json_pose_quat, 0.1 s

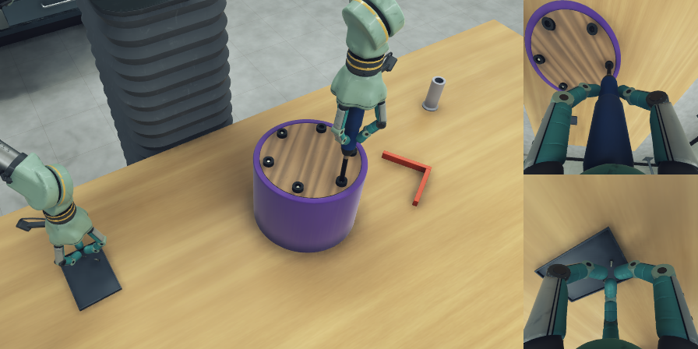R 427 -389 27, 0 0 -100, -54 84 0, 11, tips 0 -14 133, 12 7 133, -11 6 132. L 663 136 338, 3 -3 -100, 71 70 0, 21, tips 0 19 146, 20 -13 147, -12 -6 145. Base. Camera 1130 -340 973, -56 34 -76, 51 86 0
{"right": {"position": [0.427, -0.389, 0.027], "rotation": [0.000, 0.283, -0.959, -0.002], "gripper": 0.011, "thumb": [0.000, -0.014, 0.133], "index": [0.012, 0.007, 0.133], "middle": [-0.011, 0.006, 0.132]}, "left": {"position": [0.663, 0.136, 0.338], "rotation": [0.021, 0.385, 0.923, -0.008], "gripper": 0.021, "thumb": [0.000, 0.019, 0.146], "index": [0.020, -0.013, 0.147], "middle": [-0.012, -0.006, 0.145]}, "base": [0.000, 0.000, 0.000]}

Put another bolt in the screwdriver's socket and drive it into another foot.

{"right": {"position": [0.426, -0.389, 0.027], "index": [0.012, 0.007, 0.132], "middle": [-0.012, 0.007, 0.132]}, "left": {"position": [0.663, 0.133, 0.339], "rotation": [0.019, 0.385, 0.923, -0.007], "gripper": 0.006, "thumb": [0.002, -0.006, 0.132], "index": [-0.011, 0.010, 0.123], "middle": [0.012, 0.005, 0.128]}}
